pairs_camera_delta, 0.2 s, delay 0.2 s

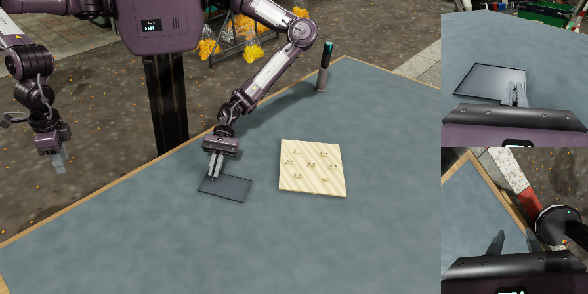R -422 42 923, 1 77 64, -23 -62 75, 44. L -22 83 1087, -23 92 -33, -96 -17 21, 7. Base. Camera 772, -1 -77 -64

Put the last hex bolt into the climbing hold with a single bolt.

R: position x=+0 y=+0 z=+0 | L: position x=+1 y=-2 z=-1 rotation rx=+0.1 ry=+0.0 rz=-0.1 grip=-3 | base forward=+0 left=+0 turn_left=+0.0
